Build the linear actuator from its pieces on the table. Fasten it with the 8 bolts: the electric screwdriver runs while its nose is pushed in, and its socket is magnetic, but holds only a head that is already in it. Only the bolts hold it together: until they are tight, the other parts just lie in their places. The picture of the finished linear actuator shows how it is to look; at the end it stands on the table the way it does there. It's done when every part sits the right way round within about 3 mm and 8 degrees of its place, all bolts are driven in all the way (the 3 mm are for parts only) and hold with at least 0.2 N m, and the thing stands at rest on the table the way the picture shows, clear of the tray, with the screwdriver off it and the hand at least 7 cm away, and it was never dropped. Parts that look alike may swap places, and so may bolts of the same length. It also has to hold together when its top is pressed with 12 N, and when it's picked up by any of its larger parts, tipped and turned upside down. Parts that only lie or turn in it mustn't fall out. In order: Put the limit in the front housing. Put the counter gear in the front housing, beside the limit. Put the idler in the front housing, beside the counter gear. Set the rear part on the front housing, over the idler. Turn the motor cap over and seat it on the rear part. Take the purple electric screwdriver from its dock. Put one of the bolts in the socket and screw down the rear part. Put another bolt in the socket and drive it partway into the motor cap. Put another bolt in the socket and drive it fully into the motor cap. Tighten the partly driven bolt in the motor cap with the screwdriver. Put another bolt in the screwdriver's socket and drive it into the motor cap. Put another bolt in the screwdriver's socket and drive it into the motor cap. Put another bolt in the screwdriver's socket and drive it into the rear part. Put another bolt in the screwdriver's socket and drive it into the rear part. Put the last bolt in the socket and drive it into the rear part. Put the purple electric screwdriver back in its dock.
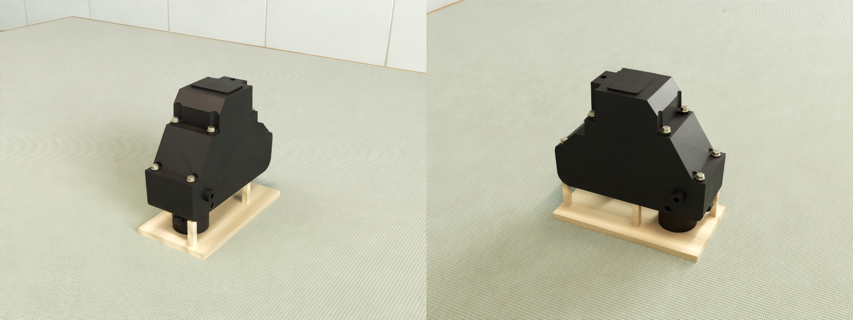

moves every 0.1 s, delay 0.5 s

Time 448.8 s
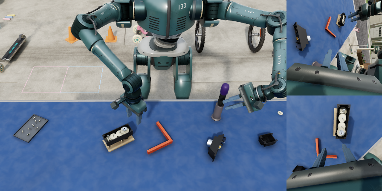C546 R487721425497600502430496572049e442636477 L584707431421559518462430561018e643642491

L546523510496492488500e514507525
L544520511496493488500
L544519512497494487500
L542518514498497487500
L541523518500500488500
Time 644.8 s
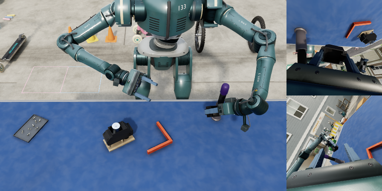C546 R509695442581508442457576451063e407685521 L574723437439567542421454459063e629657479

L457481505510499514500
L455481504510499513500
L457482504509499512500
L462484505508498511500
L473488505506499508500
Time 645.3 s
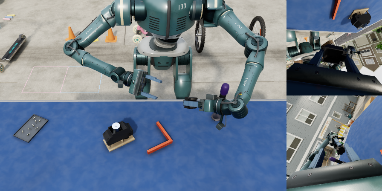C546 R515692443581494442470582450063e413695522 L548711442425541551434445448063e621662475

L485493502503499504500
L494496500501500502500
hold
L500500500
hold
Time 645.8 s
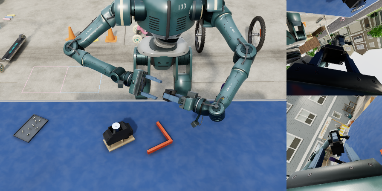C546 R515692443581494442470582450063e413695522 L523699446417511555450442436063e610669472

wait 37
R502501499500501499500
R505503497
R509504494499502500500
R511503492499502500500
R511502492
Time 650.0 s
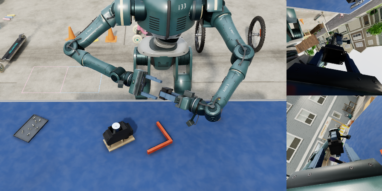C546 R515692443581494442470582450063e413695522 L520698446417508555451441435063e608671472

R509499493
R506499494
R504499496
R503500498
hold
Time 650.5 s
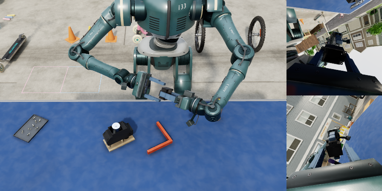C546 R519693440580493440470581451063e417701521 L520698446417508555451441435063e608671472

hold
R500500500500500500495
hold
hold
R500500500500500500495
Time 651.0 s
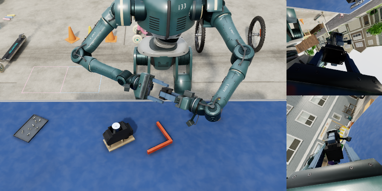C546 R522693438580493440470581450063e421703519 L520698446417508555451441435063e608671472

hold
R500500500500500500495
hold
R500501500500500500495
hold
hold
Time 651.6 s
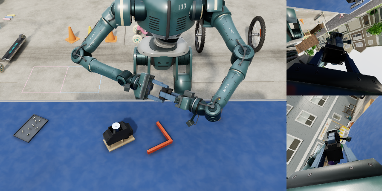C546 R522693438580493440470581450053e421703518 L520698446417508555451441435063e608671472

hold
R500501500500500500495
hold
hold
hold
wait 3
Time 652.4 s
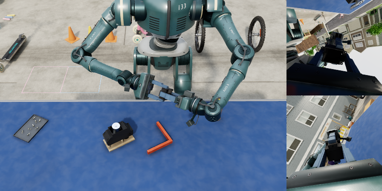C546 R522693438580493440470581450047e421703518 L520698446417508555451441435063e608671472

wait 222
L500499500500500500514
L500499500500500500510
hold
R500499500
L501501500
R499499499501501500500 L504501498
R497500498503502501500 L509500495
R492503496507503503500 L514498491
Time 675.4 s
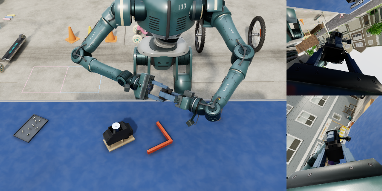C546 R522693438580493440470581450047e421703519 L520698446417508555451441435073e608671472

R488506494510505505500 L520498490499499499500e504493499
R484508493513507506500 L528502495497500495500
R482509493515507506500e503506508 L535509500494500491500
R482509492515508507500 L539514503492500488500
R482509492515508507500 L538516503492500488500
R482508492515508507500 L528512502494500491500
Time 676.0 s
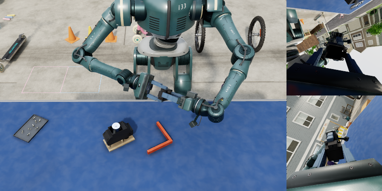C546 R520693437578498438467583456047e421705520 L524697444417508555451441435073e608670472

R482504493515507507500e498494489 L518508501496500494500
R483497493515507507500 L508503501498501497500
R483492493515508507500 L502501500
R483487494515508507500
R482484495515508507500
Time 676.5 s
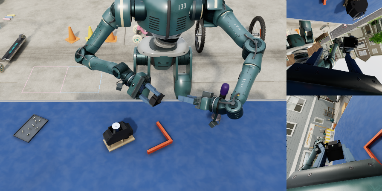C546 R510699433568525430452587484047e424708524 L542703443419528552442443441073e620664475

R481482495515507507500
R480482495515507507500
R480482495515508507500
R481481496515508507500
R481481496515507507500
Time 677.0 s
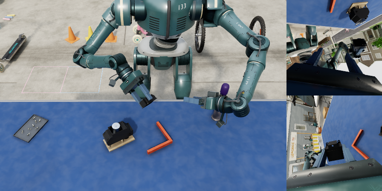C546 R500697429553552433442580516047e423703514 L547705443421534552439444444073e623662476

R480483496515507507500
R481490496515507507500e504476481
R482501496514508507500e500476487
R481517496514508507500e497483494
R480531496515508507500e495488499
